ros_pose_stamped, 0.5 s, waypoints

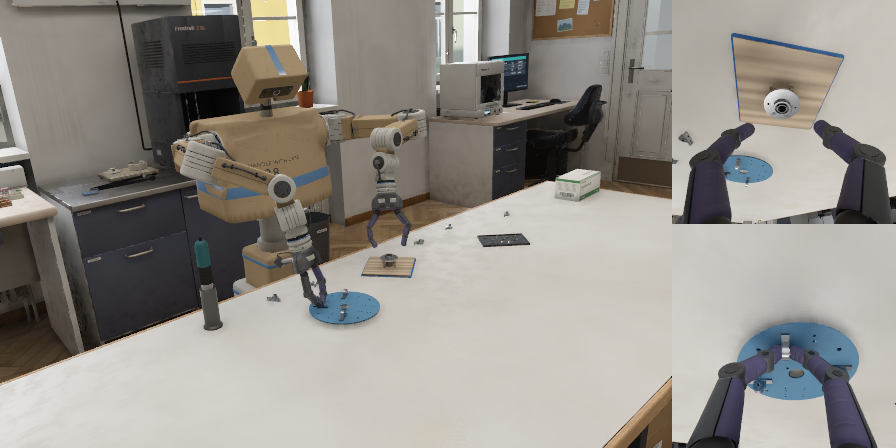R 509 -203 26, 23 12 -97, -47 88 0, 2, tips 0 -7 146, 0 11 146. L 442 119 80, 23 -20 -95, 66 75 0, 69, tips 0 43 146, 0 -43 146. Base. Camera 1538 -956 643, -74 60 -31, 64 77 -7
right_pose: {position: {x: 0.5093, y: -0.2025, z: 0.0263}, orientation: {x: -0.238, y: 0.962, z: 0.030, w: 0.128}}
right_gripper: {position: 0.0023}
right_thumb: {thumb_x: 0.0000, thumb_y: -0.0075, thumb_z: 0.1455}
right_index: {index_x: 0.0000, index_y: 0.0114, index_z: 0.1463}
left_pose: {position: {x: 0.4420, y: 0.1191, z: 0.0803}, orientation: {x: 0.348, y: 0.925, z: -0.056, w: 0.144}}
left_gripper: {position: 0.0691}
left_thumb: {thumb_x: 0.0000, thumb_y: 0.0431, thumb_z: 0.1457}
left_index: {index_x: 0.0000, index_y: -0.0426, index_z: 0.1463}
base: {forward: 0.0000, left: 0.0000, turn_left: 0.000}

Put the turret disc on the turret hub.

right_pose: {position: {x: 0.4774, y: -0.1762, z: 0.0263}, orientation: {x: -0.067, y: 0.989, z: 0.007, w: 0.132}}
right_gripper: {position: 0.0000}
right_thumb: {thumb_x: 0.0000, thumb_y: 0.0185, thumb_z: 0.1283}
right_index: {index_x: 0.0000, index_y: -0.0296, index_z: 0.1183}
left_pose: {position: {x: 0.4419, y: 0.1189, z: 0.0803}, orientation: {x: 0.347, y: 0.925, z: -0.056, w: 0.145}}
left_gripper: {position: 0.0687}
left_thumb: {thumb_x: 0.0000, thumb_y: 0.0428, thumb_z: 0.1457}
left_index: {index_x: 0.0000, index_y: -0.0422, index_z: 0.1463}
